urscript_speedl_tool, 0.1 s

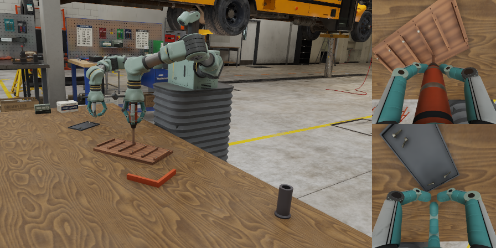R -492 457 1744, 0 100 0, -4 0 100, 14, tips 0 -15 133, 13 8 132, -13 7 132. L -222 374 1378, -2 100 -1, -90 -1 44, 25, tips 0 20 145, 18 -10 145, -18 -11 145. Base. Camera 502, 1 27 96, 100 -4 0

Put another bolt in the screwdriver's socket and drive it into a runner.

speedl(in_tool([0.000, 0.000, 0.000, 0.00, 0.00, 0.00]), a=5) # right
rq_move(230) # right
set_thumb([0.000, 0.000, 0.000]) # right
set_index([0.000, 0.000, 0.000]) # right
set_middle([0.000, 0.000, 0.000]) # right
speedl(in_tool([0.000, 0.000, 0.000, 0.00, 0.00, 0.00]), a=5) # left
rq_move(237) # left
set_thumb([0.000, 0.000, 0.000]) # left
set_index([0.000, 0.000, 0.000]) # left
set_middle([0.000, 0.000, 0.000]) # left
set_base([0.000, 0.000, 0.00])
